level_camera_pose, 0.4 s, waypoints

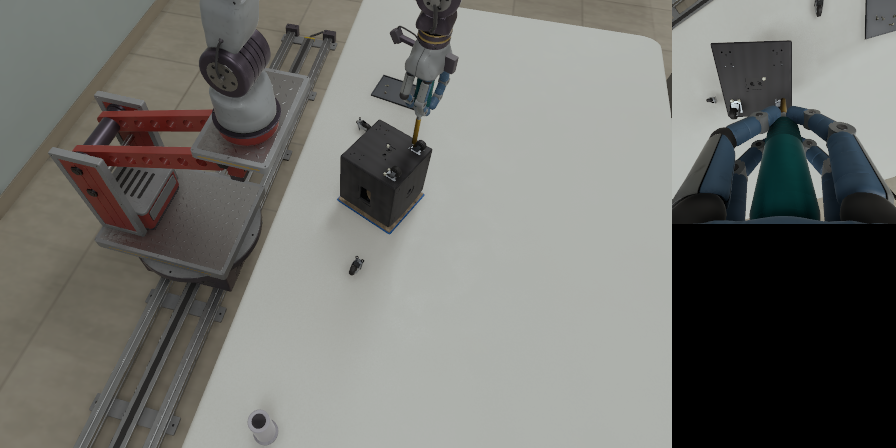R 176 703 748, 1 100 0, 63 0 77, 5, tips 20 -11 145, 18 11 145, -18 10 145, -18 -11 145. Base. Camera 1001, 0 84 54, 100 0 0
R544676437501600500563500577005t500500500i500500500m500500500r500500500 B500500500

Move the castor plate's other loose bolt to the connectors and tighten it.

R544676437501600500563499577000t499509496i500486493m500487493r500513494
